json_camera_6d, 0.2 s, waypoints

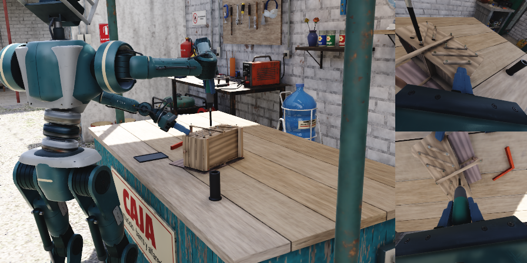R 57 -185 1861, 17 93 32, -57 -18 81, 32. L -46 0 1800, 88 47 -8, -22 25 -94, 0. Base. Camera 599, -3 -97 -24
{"right": {"position": [0.057, -0.185, 1.861], "rotation": [-0.807, 0.323, -0.495, -0.565, -0.176, 0.806], "gripper": 0.032}, "left": {"position": [-0.046, 0.000, 1.800], "rotation": [0.427, -0.846, -0.320, -0.217, 0.248, -0.944], "gripper": 0.000}, "base": [0.000, 0.000, 0.000]}

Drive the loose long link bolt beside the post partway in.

{"right": {"position": [0.057, -0.186, 1.864], "rotation": [-0.805, 0.327, -0.494, -0.566, -0.175, 0.806], "gripper": 0.000}, "left": {"position": [-0.046, 0.001, 1.800], "rotation": [0.429, -0.845, -0.320, -0.217, 0.247, -0.944], "gripper": 0.000}, "base": [0.000, 0.000, 0.000]}
